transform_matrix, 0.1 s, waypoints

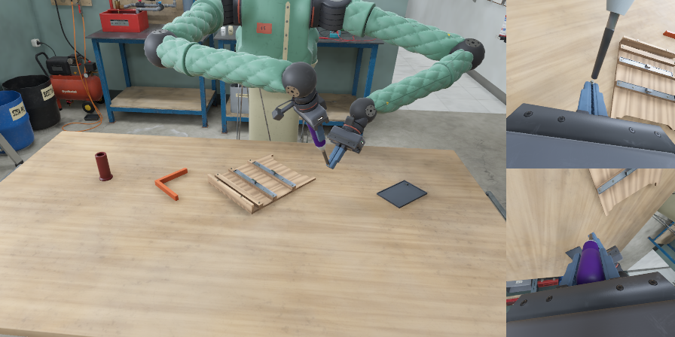R 794 166 270, -37 30 -88, -83 -53 17, 33. L 720 229 122, 55 -47 -69, -64 -77 1, 2. Base. Camera 1798 81 760, -85 -9 -53, -10 99 0
right matrix: 0.417 -0.829 -0.372 0.794 -0.790 -0.533 0.304 0.166 -0.450 0.167 -0.877 0.270; gripper: 0.033
left matrix: 0.534 -0.643 0.549 0.720 -0.442 -0.766 -0.466 0.229 0.721 0.006 -0.693 0.122; gripper: 0.002
base: 0.000 0.000 0.000

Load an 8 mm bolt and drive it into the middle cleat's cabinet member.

right matrix: 0.415 -0.829 -0.374 0.789 -0.796 -0.530 0.293 0.170 -0.441 0.176 -0.880 0.261; gripper: 0.000
left matrix: 0.535 -0.643 0.549 0.720 -0.442 -0.766 -0.466 0.229 0.720 0.006 -0.694 0.122; gripper: 0.000
base: 0.000 -0.001 0.000
